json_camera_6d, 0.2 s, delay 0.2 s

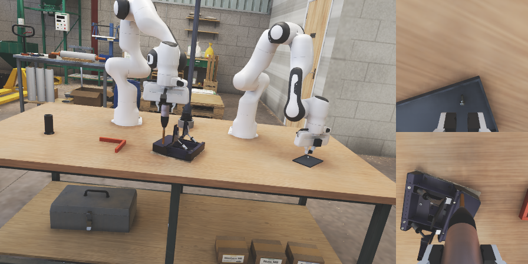R -145 -101 1296, -10 95 29, -99 -10 0, 37. L 580 101 1523, -10 95 30, 92 -2 40, 11. Camera 527, 10 -95 -30
{"right": {"position": [-0.145, -0.101, 1.296], "rotation": [-0.027, 0.293, -0.956, -0.995, -0.102, -0.003], "gripper": 0.037}, "left": {"position": [0.580, 0.101, 1.523], "rotation": [-0.384, -0.315, 0.868, 0.917, -0.024, 0.397], "gripper": 0.011}}

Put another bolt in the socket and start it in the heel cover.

{"right": {"position": [-0.146, -0.096, 1.298], "rotation": [-0.028, 0.293, -0.956, -0.995, -0.102, -0.002], "gripper": 0.027}, "left": {"position": [0.580, 0.101, 1.522], "rotation": [-0.384, -0.315, 0.868, 0.917, -0.024, 0.397], "gripper": 0.011}}
